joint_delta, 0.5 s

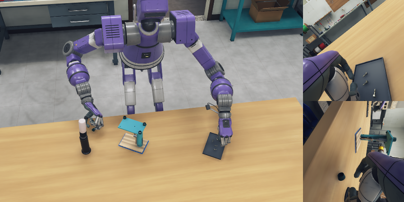R joints -13 44 18 127 46 -22 -69, 410 -347 35, 72 -38 -57, 48 88 2, 15, tips 17 26 106, 18 68 108, 7 44 74, -10 40 66. L joints 48 38 -11 96 35 -59 8, 590 304 27, 16 -2 -99, -98 11 -16, 2, tips 18 -34 106, 19 -59 108, 7 -44 74, -10 -40 66. Torso joints 378. Base. Camera 1502 -246 1362, -68 13 -72, 17 99 3

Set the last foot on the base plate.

R492500486491499521491499t500500500i500500500m500500499r500500499 L500500500500502501499501t500499500i500500500m500500500r500500500 B500500500
